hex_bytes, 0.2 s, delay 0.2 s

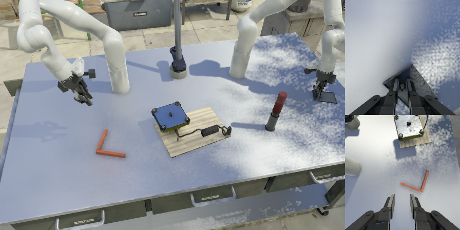R -342 823 838, 34 94 7, 20 1 -98, 31. L 761 1034 1097, 10 99 -11, 73 0 68, 16. Camera 1064, 0 74 67, 100 0 0

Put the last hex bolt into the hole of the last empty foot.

800800800800800800A23800800800800800800EC3
